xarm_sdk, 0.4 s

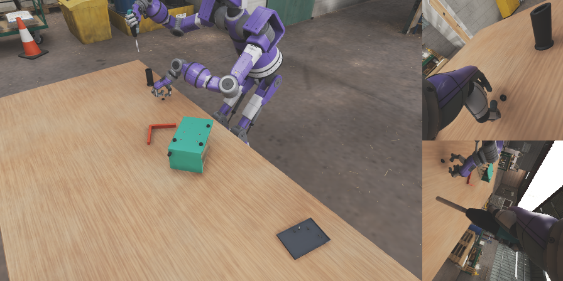R 567 -362 355, 94 -6 -34, 6 100 0, 0, tips 64 96 79, 21 35 81, 5 31 73, -11 24 54. L 525 -92 24, 2 -1 -100, -87 50 -2, 13, tips 17 -27 106, 17 -67 107, 7 -44 74, -10 -40 66. Base. Camera 1104 1143 845, -45 -61 -65, -80 60 0
right.set_servo_cartesian([567.0, -361.8, 355.0, -179.6, 70.0, 176.7])
right.set_gripper_position(0)
right.move_thumb(64.3, 96.0, 78.7)
right.move_index(20.9, 34.8, 80.6)
right.move_middle(5.0, 30.9, 73.4)
right.move_ring(-11.2, 24.0, 54.1)
left.set_servo_cartesian([524.5, -92.2, 24.3, -178.8, 0.3, -119.9])
left.set_gripper_position(116)
left.move_thumb(17.3, -27.2, 106.3)
left.move_index(17.4, -66.8, 107.4)
left.move_middle(6.7, -43.7, 73.8)
left.move_ring(-9.6, -40.3, 65.9)
base.move(0.0, 0.0, 0.0)

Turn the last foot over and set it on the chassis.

right.set_servo_cartesian([566.4, -361.8, 355.8, -179.6, 69.7, 176.7])
right.move_thumb(64.2, 95.5, 79.6)
right.move_index(21.4, 34.5, 74.5)
right.move_middle(5.1, 31.2, 66.8)
right.move_ring(-11.3, 27.2, 50.8)
left.set_servo_cartesian([517.9, -104.4, -4.3, -178.6, 0.3, -120.0])
left.set_gripper_position(113)
left.move_thumb(17.1, -27.7, 106.4)
left.move_index(17.4, -66.0, 107.3)
left.move_middle(6.6, -43.7, 73.8)
left.move_ring(-9.5, -40.2, 66.4)
base.move(0.1, 0.1, 0.0)
